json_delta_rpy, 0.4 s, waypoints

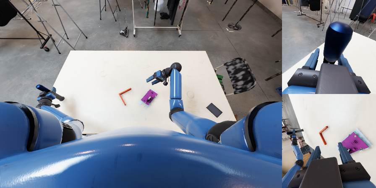R 535 -79 169, -4 72 -69, 10 -69 -72, 60. L 472 765 132, 82 47 -34, 50 -87 0, 62. Base. Head 0 63. Camera 93 1 821, 45 0 -89, 0 -100 0

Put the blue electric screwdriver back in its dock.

{"right": {"position": {"x": -0.1, "y": -0.2, "z": 0.1}}, "left": {"position": {"x": -35.5, "y": -21.0, "z": 15.2}}, "base": {"forward": 0.1, "left": 0.0, "turn_left": 0.0}, "head": {"pan": 0.1, "tilt": 0.0}}
